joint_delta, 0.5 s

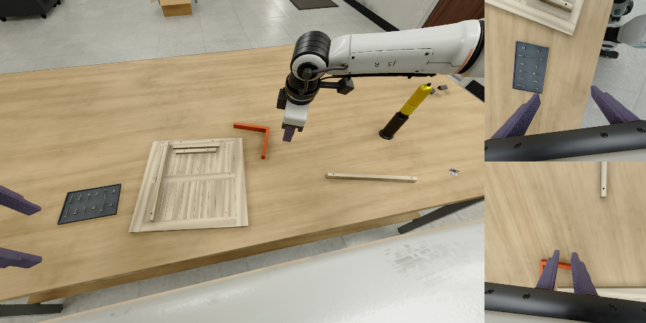R joints 97 44 -107 103 -102 76 -2, 509 -232 104, 20 -11 -97, -87 44 -23, 25. L joints 36 84 -37 124 -95 92 -33, 339 379 123, 0 0 -100, -95 -32 0, 108. Torso joints 338. Base. Head -12 55. Camera 141 -15 536, 56 -12 -82, -21 -98 0

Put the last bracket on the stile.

R498607502545497499554531 L500500500500500500500500 B500500500
